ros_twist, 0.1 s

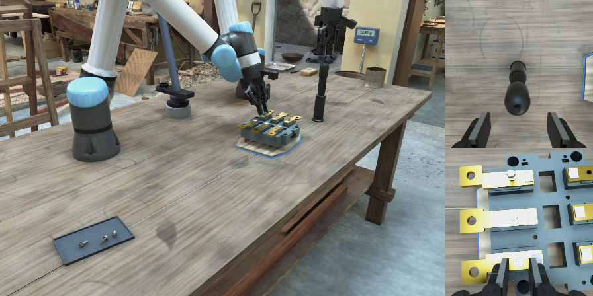R 374 61 102, 38 0 -92, 0 -100 0, 20. L 463 331 278, 0 0 -100, 0 -100 0, 56. Camera 1072 -979 520, -59 69 -42, 76 65 1

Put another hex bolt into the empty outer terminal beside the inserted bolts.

right_twist: {linear: {x: 0.000, y: 0.000, z: 0.000}, angular: {x: 0.00, y: 0.00, z: 0.00}}
right_gripper: {position: 0.026}
left_twist: {linear: {x: 0.000, y: 0.000, z: 0.000}, angular: {x: 0.00, y: 0.00, z: 0.00}}
left_gripper: {position: 0.056}
